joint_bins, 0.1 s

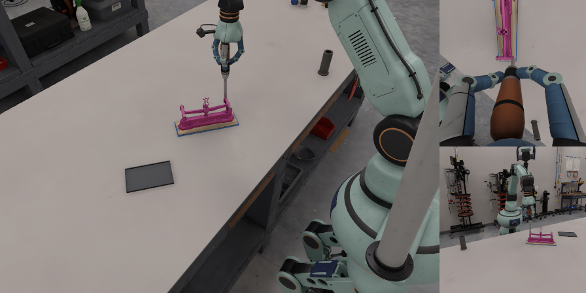R joints 14 32 75 6 65 51, 554 -120 224, 0 6 -100, 39 -92 -6, 24, tips 0 -24 144, 23 1 142, -8 10 140. Torso joints 253. Base. Camera -14 659 836, 42 -54 -73, -79 -61 -1

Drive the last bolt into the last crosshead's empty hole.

128 127 128 128 128 128 15 128 128 128 127 130 128 128 128 128 128 128 128 128
